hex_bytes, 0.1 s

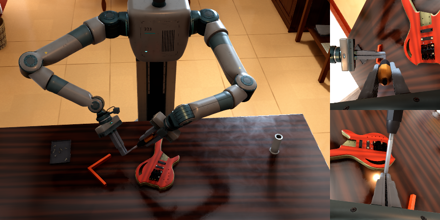R -156 1444 1225, 49 73 -47, -50 -21 -84, 2. L -53 1325 1194, -60 78 16, 71 61 -34, 27. Base. Camera 1547, 2 69 72, 100 -3 0

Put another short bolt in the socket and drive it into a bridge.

800800800800800800EC8800800800800800800FFF800800800
